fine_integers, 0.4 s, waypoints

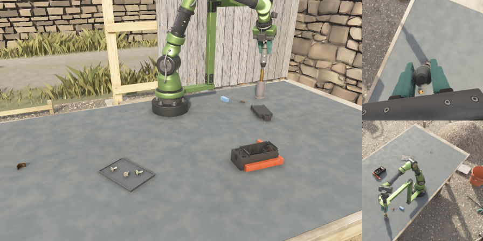R 32 476 241, -25 37 -90, 82 57 0, 30. Camera 1104 -386 493, -84 33 -43, 37 93 -1
3189,47628,24065,-12616,-24078,-3017,3045

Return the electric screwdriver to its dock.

3366,47758,18928,-12630,-24077,-2989,36
